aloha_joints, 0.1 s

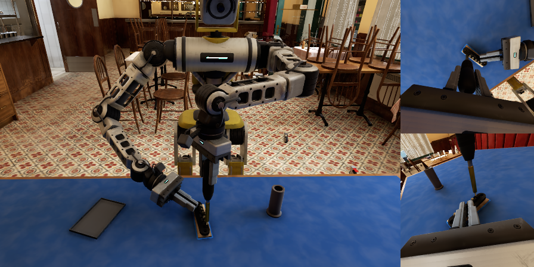R joints 13 44 -50 93 -48 20 -99, 429 -89 51, 48 82 -30, 86 -50 0, 7. L joints 86 1 -91 67 87 -87 -173, 483 -49 200, 1 -1 -100, -86 -52 0, 31. Torso joints 447. Base. Camera 1024 -98 588, -90 4 -44, 4 100 2
[1.508, 0.015, -1.588, 1.167, 1.517, -1.524, -3.015, 0.28, 0.228, 0.768, -0.874, 1.629, -0.830, 0.351, -1.729, 0.06, 0.447, 0.000, 0.000, 0.000]

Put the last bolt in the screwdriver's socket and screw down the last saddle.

[1.505, 0.014, -1.589, 1.165, 1.514, -1.522, -3.015, 0.00, 0.227, 0.768, -0.873, 1.629, -0.830, 0.351, -1.730, 0.08, 0.447, 0.000, 0.000, 0.000]
